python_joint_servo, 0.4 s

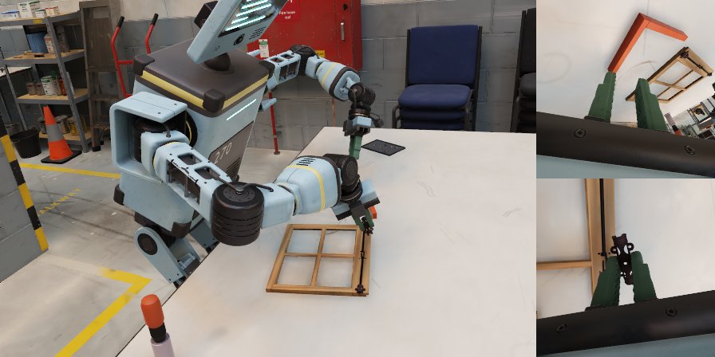R joints 101 33 -90 107 -109 61 -42, 497 -41 101, 19 38 -90, 85 39 35, 14. L joints 129 87 -121 119 -64 58 55, 368 326 126, -1 -58 -82, 59 -66 46, 24. Torso joints 418. Base. Camera 775 -1096 755, -41 81 -42, 91 41 -11
right.servo_j([1.763, 0.574, -1.571, 1.862, -1.905, 1.070, -0.729])
right.gripper.move(0.014)
left.servo_j([2.245, 1.511, -2.120, 2.078, -1.109, 1.006, 0.955])
left.gripper.move(0.024)
torso.move(0.418)
base.move(0.000, 0.000, 0.000)

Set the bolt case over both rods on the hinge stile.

right.servo_j([1.793, 0.392, -1.666, 1.672, -1.835, 1.330, -0.533])
right.gripper.move(0.010)
left.servo_j([2.249, 1.700, -2.032, 2.181, -1.533, 1.273, 1.166])
